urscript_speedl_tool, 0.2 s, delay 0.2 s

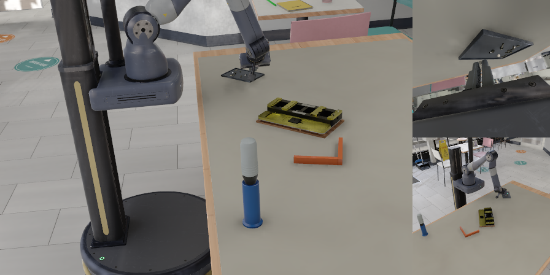R 126 724 2046, -4 63 78, -100 1 -6, 6. Base. Camera 763, -4 44 90, 100 8 0

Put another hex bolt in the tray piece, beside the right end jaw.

speedl(in_tool([0.084, -0.060, -0.208, -0.04, 0.22, 0.12]), a=5)
rq_move(255)
set_base([0.000, 0.000, 0.00])
